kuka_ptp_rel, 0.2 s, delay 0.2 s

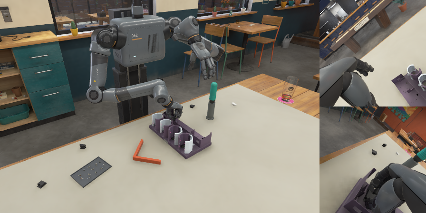R joints 9 24 -46 117 48 -75 -40, 363 27 34, -1 0 -100, -10 100 0, 14, tips 17 32 123, 25 62 124, 6 63 124, -14 43 56. L joints 47 43 -38 137 40 -112 71, 485 77 341, 0 0 -100, -100 0 0, 96, tips 17 13 122, 29 -106 123, 6 -107 125, -18 -107 121. Torso joints 678. Base. Camera 1192 -603 731, -72 47 -51, 55 84 -1

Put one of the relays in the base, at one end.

R: GRIP(22.4)
R: SET_thumb({thumb_x -0.1, thumb_y -2.0, thumb_z -0.1})
R: SET_index({index_x 0.1, index_y 3.3, index_z 0.0})
R: SET_middle({middle_x 0.0, middle_y 2.0, middle_z 0.0})
